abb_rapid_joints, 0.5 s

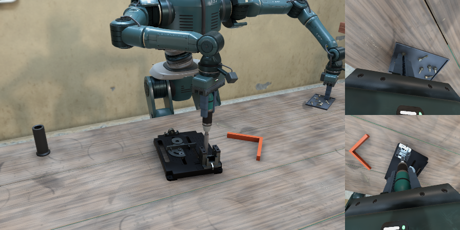R joints 89 31 -88 72 -91 91 11, 565 -187 205, 0 0 -100, 50 -87 0, 30. L joints 75 88 -111 81 -84 54 26, 311 596 15, 0 0 -100, 58 -82 0, 4. Torso joints 395. Base. Camera 1364 -634 655, -82 34 -45, 38 92 0
T_ROB_R: MoveAbsJ [89.4,30.8,-88.3,72.2,-90.7,91.0,11.5], vmax, fine, tool0;
T_ROB_R: g_MoveTo 29.9;
T_ROB_L: MoveAbsJ [75.2,88.4,-111.5,81.2,-84.1,54.2,25.7], vmax, fine, tool0;
T_ROB_L: g_MoveTo 3.7;
Set_torso [395.2];
Set_base [0.0,0.0,0.0];

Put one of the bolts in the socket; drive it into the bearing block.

T_ROB_R: MoveAbsJ [89.0,30.5,-88.4,71.8,-91.0,90.5,11.4], vmax, fine, tool0;
T_ROB_R: g_MoveTo 0.0;
T_ROB_L: MoveAbsJ [75.0,88.2,-111.7,80.9,-83.8,53.8,25.5], vmax, fine, tool0;
T_ROB_L: g_MoveTo 0.3;
Set_base [0.0,-0.2,0.0];
